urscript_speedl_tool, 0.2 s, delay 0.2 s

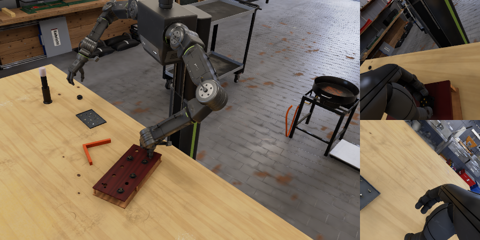R -481 885 1572, 0 100 0, -70 0 -71, 42, tips 12 12 104, 20 67 105, 5 67 105, -8 34 55, -18 33 50. L -56 971 1122, 0 100 3, 16 3 -99, 17, tips 12 -22 104, 20 -51 106, 5 -52 105, -8 -35 51, -18 -34 47. Base. Camera 1787, 4 57 82, 100 -8 0

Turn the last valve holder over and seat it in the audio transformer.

speedl(in_tool([0.000, 0.000, 0.000, 0.00, 0.00, 0.00]), a=5) # right
rq_move(122) # right
set_thumb([0.000, 0.000, 0.000]) # right
set_index([0.000, 0.000, 0.000]) # right
set_middle([0.000, 0.000, 0.000]) # right
set_ring([0.000, 0.000, 0.000]) # right
set_little([0.000, 0.000, 0.000]) # right
speedl(in_tool([0.000, 0.000, 0.000, 0.00, 0.00, 0.00]), a=5) # left
rq_move(196) # left
set_thumb([0.000, 0.026, 0.004]) # left
set_index([0.002, -0.021, 0.005]) # left
set_middle([0.000, -0.015, 0.003]) # left
set_ring([0.000, 0.000, 0.000]) # left
set_little([0.000, 0.000, 0.000]) # left
set_base([0.000, 0.000, 0.00])
